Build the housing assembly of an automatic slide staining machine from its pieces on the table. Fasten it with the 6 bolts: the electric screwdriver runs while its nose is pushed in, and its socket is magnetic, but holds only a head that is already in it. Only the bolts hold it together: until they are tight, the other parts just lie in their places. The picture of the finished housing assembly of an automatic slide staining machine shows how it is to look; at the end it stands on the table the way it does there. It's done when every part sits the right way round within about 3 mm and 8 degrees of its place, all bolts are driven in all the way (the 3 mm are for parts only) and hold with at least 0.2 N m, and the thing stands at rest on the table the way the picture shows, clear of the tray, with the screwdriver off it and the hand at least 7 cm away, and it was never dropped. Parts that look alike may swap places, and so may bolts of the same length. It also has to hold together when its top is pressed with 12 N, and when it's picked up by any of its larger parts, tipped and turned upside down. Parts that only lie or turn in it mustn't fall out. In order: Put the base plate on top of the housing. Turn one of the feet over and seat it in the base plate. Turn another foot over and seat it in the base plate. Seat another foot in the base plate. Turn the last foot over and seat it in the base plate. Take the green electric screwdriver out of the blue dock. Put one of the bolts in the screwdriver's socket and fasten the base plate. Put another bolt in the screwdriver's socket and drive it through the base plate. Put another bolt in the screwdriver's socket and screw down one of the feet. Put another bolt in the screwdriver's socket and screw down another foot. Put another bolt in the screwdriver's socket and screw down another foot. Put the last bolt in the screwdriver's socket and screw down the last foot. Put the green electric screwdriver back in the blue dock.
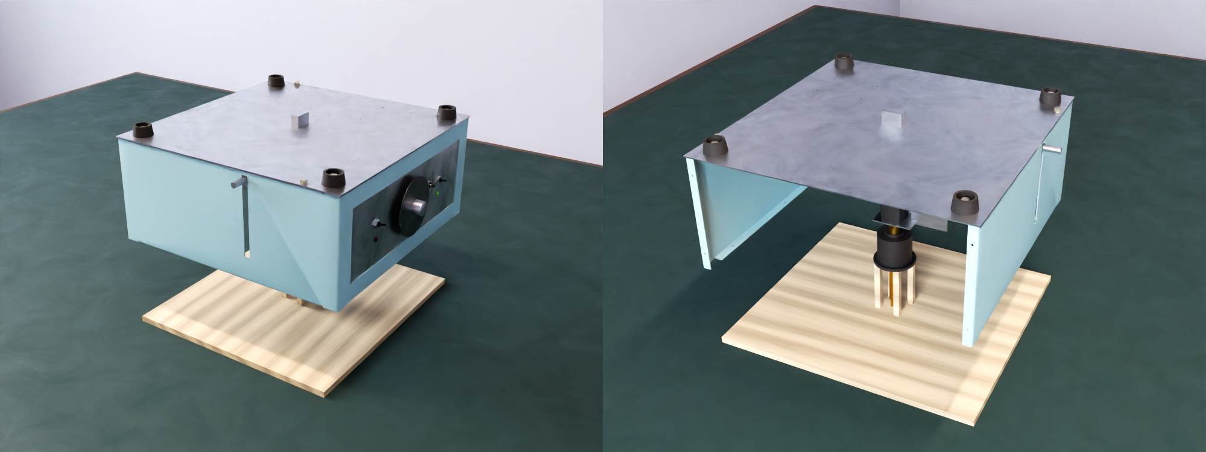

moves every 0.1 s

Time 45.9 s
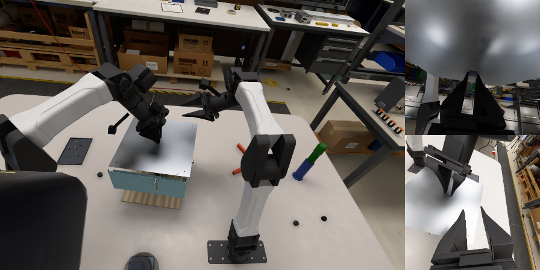C545 R493605382416554507471445578034 L479627368563577497513493599017

hold
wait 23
L509492502
L508493502
L507495501502502495500
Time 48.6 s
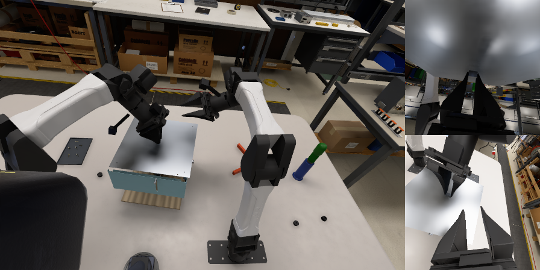C545 R493605382416554507471445578034 L478627368563578497513493599017

L506497500
L504498500
L505498500
L506497501
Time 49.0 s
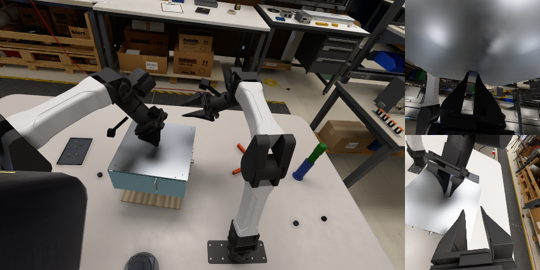C545 R493605382416554507471445578034 L477630367563578497513493599017

L507496501
L508495502
L508495502
L508495502502502495500
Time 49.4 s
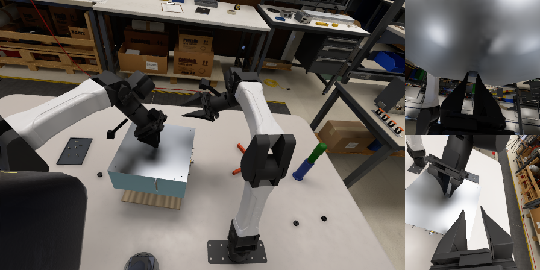C545 R493605382416554507471445578034 L477632367562578497514493599017

L507495502
L505496502501501497500
L502499501500501499500
L499500501500500501500
L498502500500500501500
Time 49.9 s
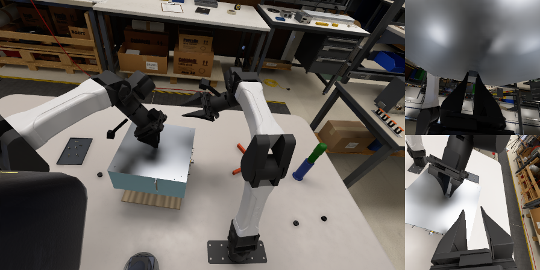C545 R493605382416554507471445578034 L477632367562578496514494599017

L498502500500500501500
L498502499
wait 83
L498502500500500502517
hold
hold
